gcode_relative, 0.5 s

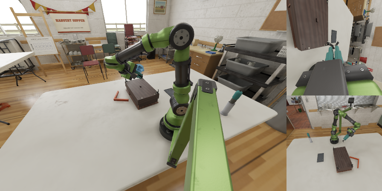R 285 -109 278, -27 -76 -59, -19 -56 81, 8. Camera 16 421 561, 33 -73 -60, -91 -41 0

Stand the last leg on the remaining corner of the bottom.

G91 G1 X-4.2 Y17.9 Z-31.9 A10.5 B-29.6 C-23.5 S0.1
